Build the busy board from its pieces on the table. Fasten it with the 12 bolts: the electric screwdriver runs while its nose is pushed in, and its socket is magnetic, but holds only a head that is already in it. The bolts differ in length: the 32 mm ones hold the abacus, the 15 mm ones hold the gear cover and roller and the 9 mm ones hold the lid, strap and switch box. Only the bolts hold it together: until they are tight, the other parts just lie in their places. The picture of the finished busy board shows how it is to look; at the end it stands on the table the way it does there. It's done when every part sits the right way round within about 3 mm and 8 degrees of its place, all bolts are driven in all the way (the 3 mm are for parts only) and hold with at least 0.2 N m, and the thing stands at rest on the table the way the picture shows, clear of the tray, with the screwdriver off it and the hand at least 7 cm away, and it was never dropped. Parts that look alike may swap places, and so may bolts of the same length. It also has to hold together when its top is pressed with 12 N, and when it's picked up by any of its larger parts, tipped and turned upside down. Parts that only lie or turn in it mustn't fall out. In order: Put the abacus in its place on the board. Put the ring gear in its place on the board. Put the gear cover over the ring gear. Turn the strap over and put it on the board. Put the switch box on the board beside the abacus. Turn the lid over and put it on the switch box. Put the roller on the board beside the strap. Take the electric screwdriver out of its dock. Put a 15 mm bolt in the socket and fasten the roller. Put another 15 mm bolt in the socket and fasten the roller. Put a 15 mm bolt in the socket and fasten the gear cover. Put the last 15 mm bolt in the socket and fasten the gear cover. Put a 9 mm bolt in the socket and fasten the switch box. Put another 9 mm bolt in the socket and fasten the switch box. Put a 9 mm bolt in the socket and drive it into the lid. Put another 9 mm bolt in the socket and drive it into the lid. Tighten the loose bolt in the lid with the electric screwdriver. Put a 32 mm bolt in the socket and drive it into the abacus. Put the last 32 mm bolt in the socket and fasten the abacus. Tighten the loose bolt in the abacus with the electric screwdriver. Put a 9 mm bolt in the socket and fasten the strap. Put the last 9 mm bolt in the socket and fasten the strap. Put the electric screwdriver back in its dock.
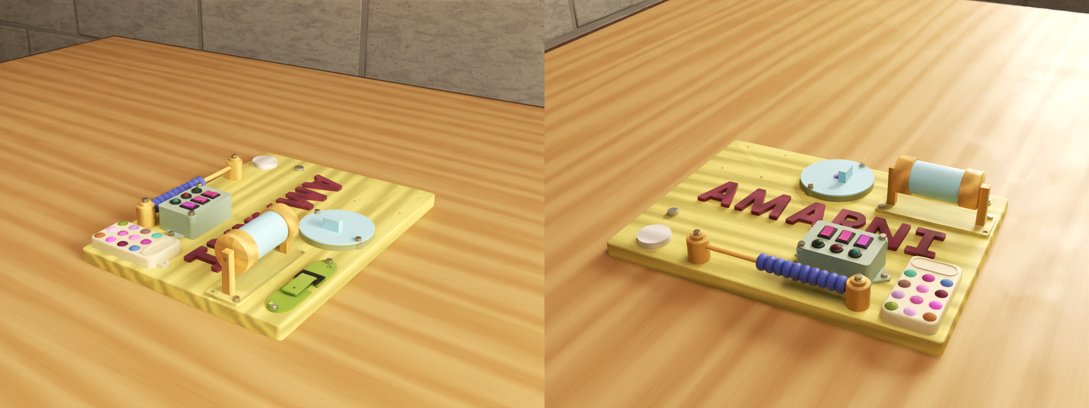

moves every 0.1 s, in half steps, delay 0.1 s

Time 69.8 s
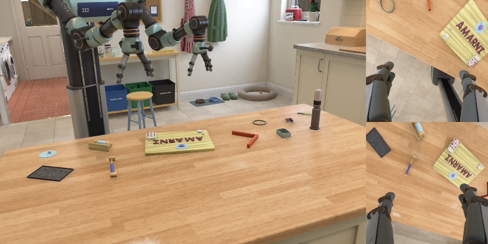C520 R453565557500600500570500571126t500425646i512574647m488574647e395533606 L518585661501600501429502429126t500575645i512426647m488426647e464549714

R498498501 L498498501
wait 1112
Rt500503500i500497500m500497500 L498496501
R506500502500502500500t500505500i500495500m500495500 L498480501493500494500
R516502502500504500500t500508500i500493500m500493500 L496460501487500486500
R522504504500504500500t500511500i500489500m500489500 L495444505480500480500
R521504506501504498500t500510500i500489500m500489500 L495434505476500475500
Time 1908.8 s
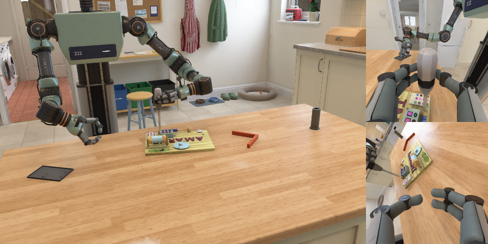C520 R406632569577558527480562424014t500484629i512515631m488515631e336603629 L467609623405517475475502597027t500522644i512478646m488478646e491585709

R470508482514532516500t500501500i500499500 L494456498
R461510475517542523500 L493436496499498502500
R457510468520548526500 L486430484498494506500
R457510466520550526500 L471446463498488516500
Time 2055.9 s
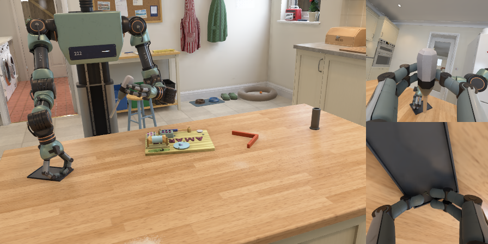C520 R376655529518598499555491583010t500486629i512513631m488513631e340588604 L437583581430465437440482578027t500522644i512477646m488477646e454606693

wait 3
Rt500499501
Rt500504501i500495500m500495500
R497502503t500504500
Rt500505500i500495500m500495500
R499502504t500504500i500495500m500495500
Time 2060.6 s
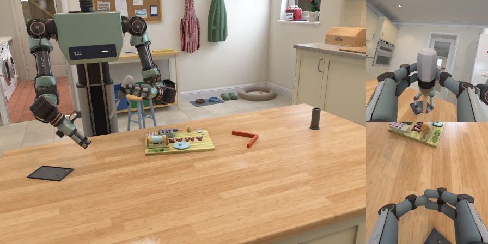C520 R398636556562577517541488409000t500495629i512503629m488503630e336600622 L437583581430465438440482578027t500522644i512477646m488478646e454606692

R521484530546542498500
R520486532550540499500
R521484530552540499500
R521484530552538499500
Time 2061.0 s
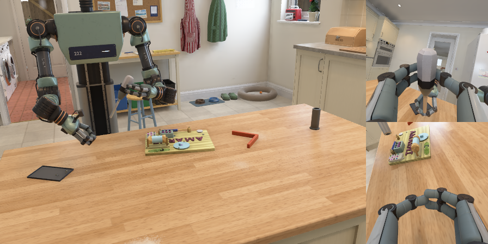C520 R402633562569568522510522403000t500495629i512503629m488503630e336601625 L437583581430465438440482578027t500522644i512477646m488477646e454606692

R521484530549536501500
R520486526543530501500
R515490521535522501500
R507494512520512501500
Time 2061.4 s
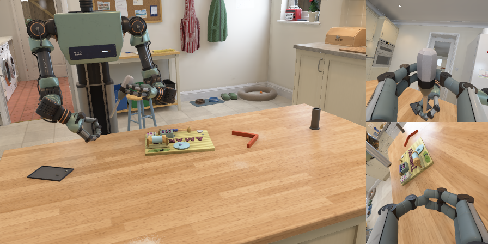C520 R407630568576560526485555418000t500495629i512503629m488503630e337603629 L437583581430465438440482578027t500522644i512477646m488478646e454606692

R501496504506504500500
hold
hold
hold
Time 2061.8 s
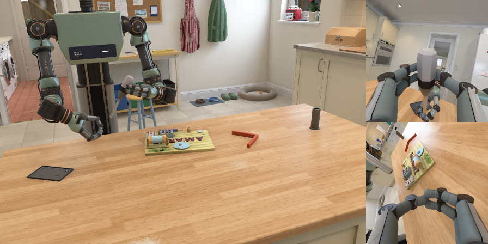C520 R408629570577557528480563425000t500495629i512503629m488503630e337603630 L437583581430465437440482578027t500522644i512477646m488477646e454606692

R499498502
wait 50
R493500496490494499500t500502498i500499499m500499499 L498498501
R487504486477484502500t500501500i500501500m500501500 L497500503499500502500
R481508478464476503500t500493501i500508501m500509501 L497500503
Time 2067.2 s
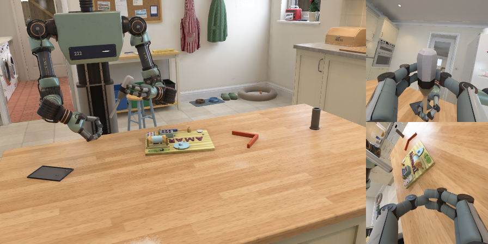C520 R407630569576559527483558420000t500495628i512503629m488503630e337603629 L437583581430465437440482578027t500522644i512477646m488477646e454606692

R478510473456470503500t500494501i500507501m500507501 L498500501
R475512470452464502500t500492501i500508501m500508501
R473514468453462504500m500505500 L498496501
R473512470455462505500t500497500
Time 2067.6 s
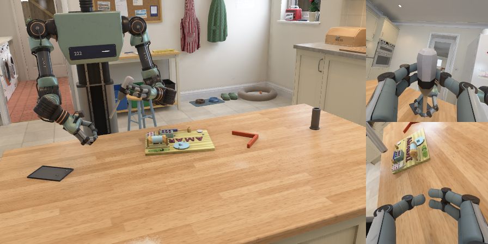C520 R403632562569569523504529404007t500487630i512511630m488511631e337601625 L437584581431464437440481578027t500522644i512477646m488477646e454606693

R474510472455460505500
R474512474457458507500i500501500
R474512474459456508500
R476512473461454506500
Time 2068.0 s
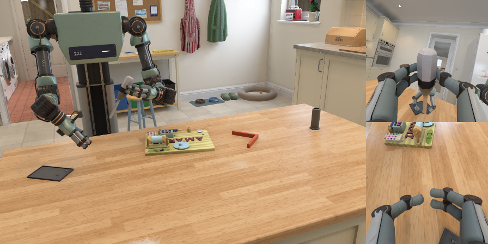C520 R397635556559579519534497406011t500486629i512513631m488513631e337599621 L437584581431464438440482578027t500522644i512477646m488477646e454606692

R477512471463454507500
R476514473464452509500
R476512475466452510500
R478510475468452510500
